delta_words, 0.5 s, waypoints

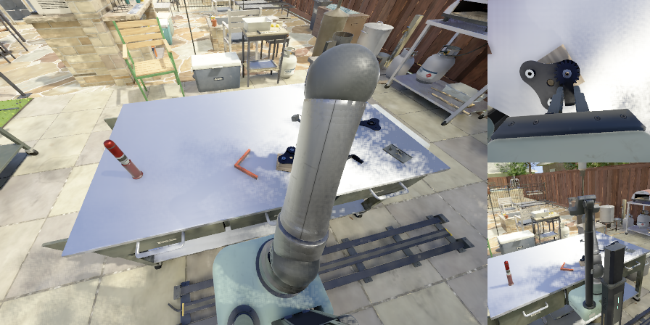R 263 569 516, -10 99 7, 62 1 79, 20. Base. Head -13 52. Camera 651, 0 78 62, 100 0 0

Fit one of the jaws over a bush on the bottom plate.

R right 1 down 6 tipaway 3 tipleft 4 close 10
